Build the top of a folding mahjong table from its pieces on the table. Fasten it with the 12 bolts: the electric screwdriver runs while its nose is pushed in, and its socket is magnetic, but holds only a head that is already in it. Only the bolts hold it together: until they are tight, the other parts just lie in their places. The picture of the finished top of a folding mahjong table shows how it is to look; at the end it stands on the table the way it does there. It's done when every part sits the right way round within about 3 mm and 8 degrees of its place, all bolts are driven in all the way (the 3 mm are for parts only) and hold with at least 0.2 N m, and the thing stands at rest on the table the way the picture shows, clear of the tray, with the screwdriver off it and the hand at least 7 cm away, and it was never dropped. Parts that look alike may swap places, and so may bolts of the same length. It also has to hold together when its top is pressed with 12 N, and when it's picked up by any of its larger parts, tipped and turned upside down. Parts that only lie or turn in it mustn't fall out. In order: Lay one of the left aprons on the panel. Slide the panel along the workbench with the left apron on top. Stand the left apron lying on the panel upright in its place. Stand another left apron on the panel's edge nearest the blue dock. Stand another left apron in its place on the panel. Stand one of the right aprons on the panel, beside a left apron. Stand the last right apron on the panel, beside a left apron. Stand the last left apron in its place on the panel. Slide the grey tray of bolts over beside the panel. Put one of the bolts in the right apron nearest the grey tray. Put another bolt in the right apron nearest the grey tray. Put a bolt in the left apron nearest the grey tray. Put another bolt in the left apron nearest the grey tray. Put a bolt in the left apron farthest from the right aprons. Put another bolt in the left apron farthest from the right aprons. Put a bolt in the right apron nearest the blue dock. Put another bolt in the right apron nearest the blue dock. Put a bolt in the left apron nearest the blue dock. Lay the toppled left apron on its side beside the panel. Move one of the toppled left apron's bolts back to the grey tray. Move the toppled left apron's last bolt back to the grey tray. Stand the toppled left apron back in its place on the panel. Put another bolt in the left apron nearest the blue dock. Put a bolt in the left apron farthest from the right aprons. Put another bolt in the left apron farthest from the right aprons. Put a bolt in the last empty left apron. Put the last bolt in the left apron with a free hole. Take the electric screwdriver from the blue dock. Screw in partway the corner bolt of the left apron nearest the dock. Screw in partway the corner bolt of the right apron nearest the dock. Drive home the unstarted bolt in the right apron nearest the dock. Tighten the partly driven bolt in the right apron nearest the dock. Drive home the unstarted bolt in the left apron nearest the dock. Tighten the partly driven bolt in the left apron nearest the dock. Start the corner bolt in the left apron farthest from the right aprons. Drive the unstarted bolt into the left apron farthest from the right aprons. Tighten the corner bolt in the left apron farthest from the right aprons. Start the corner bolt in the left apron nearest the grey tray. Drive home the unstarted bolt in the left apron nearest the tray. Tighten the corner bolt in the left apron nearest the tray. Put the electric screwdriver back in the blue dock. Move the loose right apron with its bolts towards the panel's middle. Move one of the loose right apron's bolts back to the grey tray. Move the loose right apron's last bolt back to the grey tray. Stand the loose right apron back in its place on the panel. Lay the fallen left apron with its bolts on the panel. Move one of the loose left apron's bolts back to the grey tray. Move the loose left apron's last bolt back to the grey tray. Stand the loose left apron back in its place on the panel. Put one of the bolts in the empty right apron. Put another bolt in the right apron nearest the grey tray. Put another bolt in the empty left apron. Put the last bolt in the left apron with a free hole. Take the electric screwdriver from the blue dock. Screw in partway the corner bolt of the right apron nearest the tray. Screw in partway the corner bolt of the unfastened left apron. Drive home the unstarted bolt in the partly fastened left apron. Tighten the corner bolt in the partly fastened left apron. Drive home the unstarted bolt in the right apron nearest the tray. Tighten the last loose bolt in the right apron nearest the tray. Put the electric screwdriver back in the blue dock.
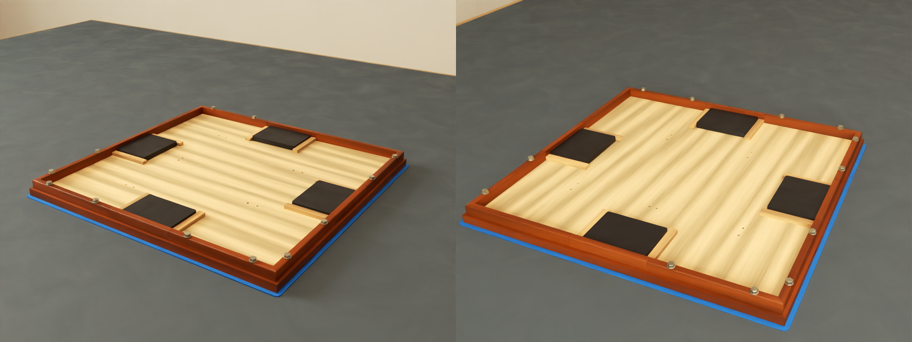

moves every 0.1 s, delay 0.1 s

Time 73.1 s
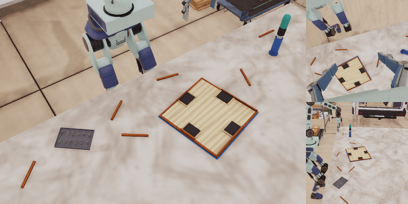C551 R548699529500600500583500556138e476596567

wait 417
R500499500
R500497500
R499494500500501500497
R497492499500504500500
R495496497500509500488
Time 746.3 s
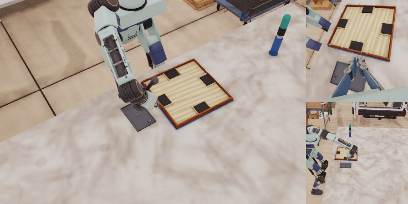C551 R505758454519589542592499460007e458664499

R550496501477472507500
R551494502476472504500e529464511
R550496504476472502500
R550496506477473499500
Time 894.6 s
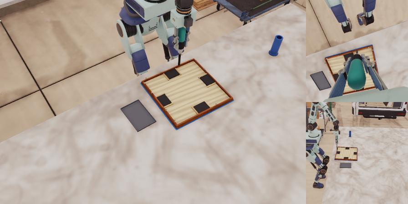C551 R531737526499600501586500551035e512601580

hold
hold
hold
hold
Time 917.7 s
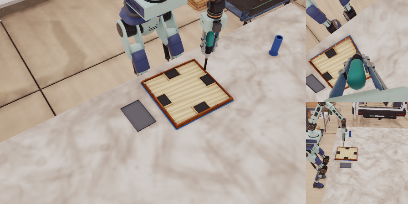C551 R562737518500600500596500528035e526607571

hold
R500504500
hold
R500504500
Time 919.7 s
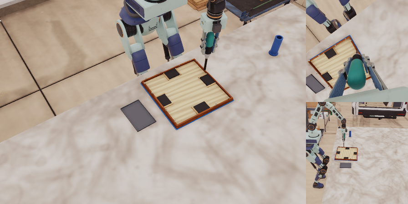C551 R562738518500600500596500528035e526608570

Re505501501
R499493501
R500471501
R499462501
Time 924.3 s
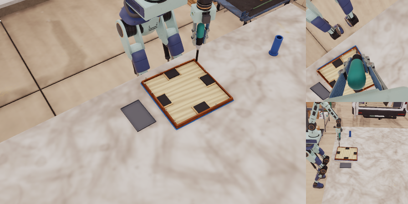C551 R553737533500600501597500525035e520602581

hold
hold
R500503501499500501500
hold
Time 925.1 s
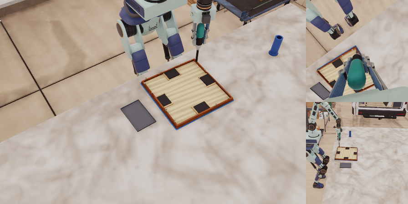C551 R553738533500600501597500525035e520602581

hold
R500503500
hold
hold
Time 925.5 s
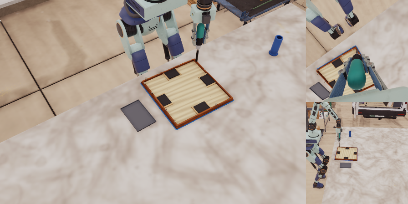C551 R553738533500600501597500525035e520602581

R499503500
hold
hold
hold
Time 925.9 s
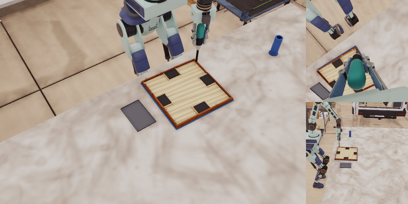C551 R553738533500600501597500525035e520602581

hold
R500488500
R500465499
R499462500
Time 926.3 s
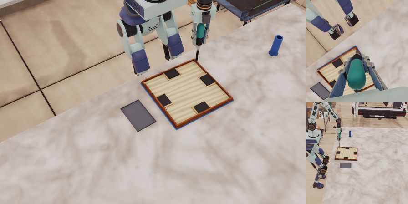C551 R553736533500600501597500525035e519602582

R499479501
hold
hold
hold
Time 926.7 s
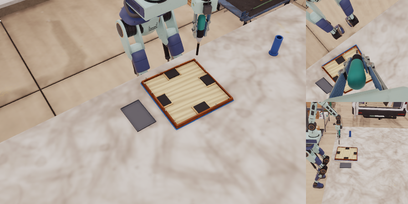C551 R553726533499600500597501525035e515599588

hold
hold
hold
hold
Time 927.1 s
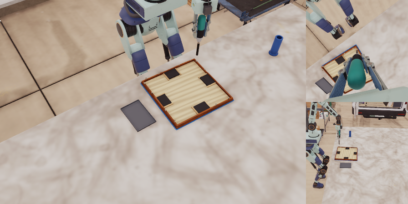C551 R553726533499600500597501525035e515599588

hold
hold
hold
hold
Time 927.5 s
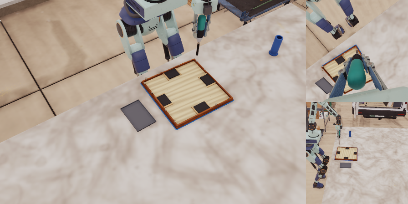C551 R553726533499600500597501525035e515599588

hold
hold
hold
R502498497
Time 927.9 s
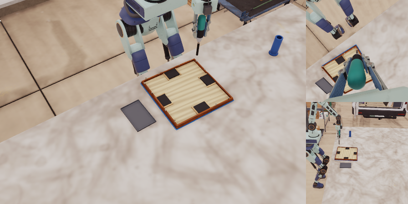C551 R553726533499600500597501525035e515599588

R504496492500499500500
R509494483500497500500
R515493474500496500500
R520494466500495500500
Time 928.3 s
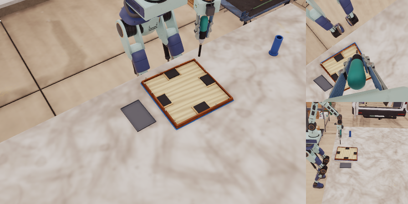C551 R556725528499600500596500527035e516600586

R524495459500493500500
R524497457499493499500
R524500458499493499500
R524501459499493499500
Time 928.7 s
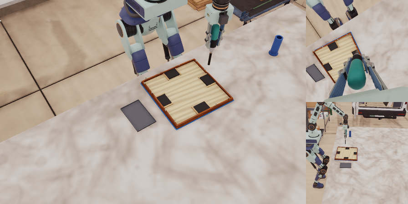C551 R567724508499600501593500538035e526608570

R524502457499493500500
R524504457499493500500
R524505457499493499500
R524507458499493499500
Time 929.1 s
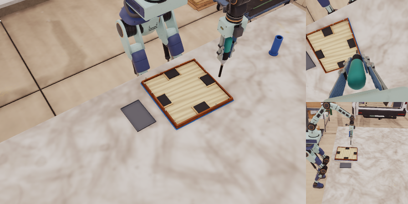C551 R577725492499600501589501546035e533616560

R523509459499493499500
R521511465499494499500
R516512472499496499500
R510509482498497499500
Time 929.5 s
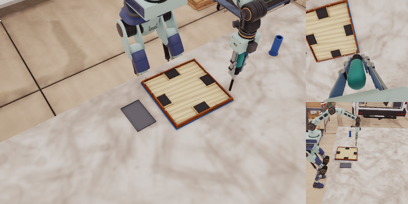C551 R586730476499600502584500555035e540631546

R505505491
R502501497
R500500499500500500500
hold
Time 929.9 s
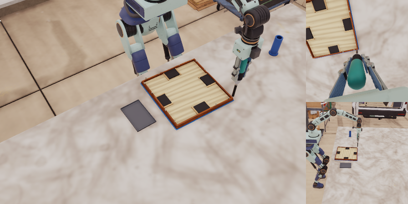C551 R588733472500600500583500556035e542637543

hold
hold
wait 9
R499498500500497500500
R499498500500494500500
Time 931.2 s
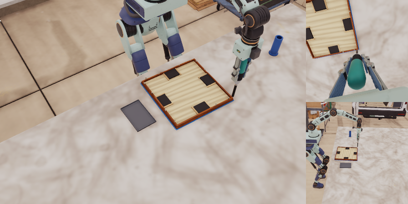C551 R588733472500600500583500556035e542637542

R498498500500489500500
R497498500500483500500
R496498500500480500500
R496499500500480500500
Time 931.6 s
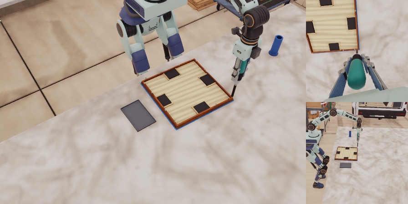C551 R587732472500600500569500572035e540637542

R496499500500480500500
R495498499500480500500
R496498499500480500500
R496498499500480500500
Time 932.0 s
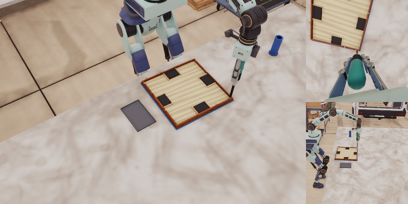C551 R585733472500600500548500588035e538636541

R497500500500483500500
R497501500500487500500
R498501500500492500500
R499501500
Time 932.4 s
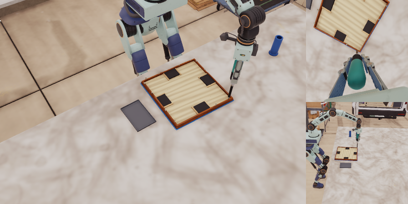C551 R584733471500600500524500597035e536636540

hold
hold
hold
hold
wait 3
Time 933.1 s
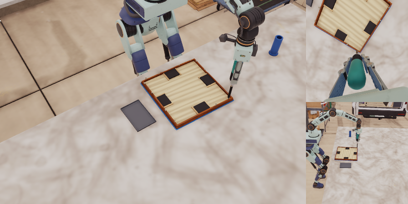C551 R584734471499600500521500598035e536636540

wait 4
R500499501
R500501501
R500503500
R500503500
hold
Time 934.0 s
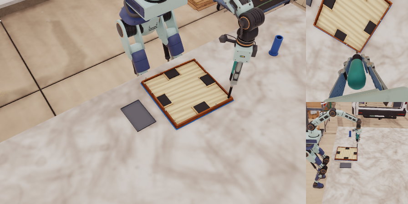C551 R584735471499600500521500598035e536636540

hold
hold
hold
R501499500
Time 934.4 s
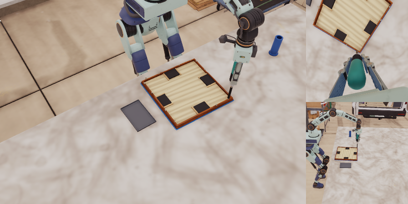C551 R584735472500600500521500598035e536636540

hold
hold
hold
hold
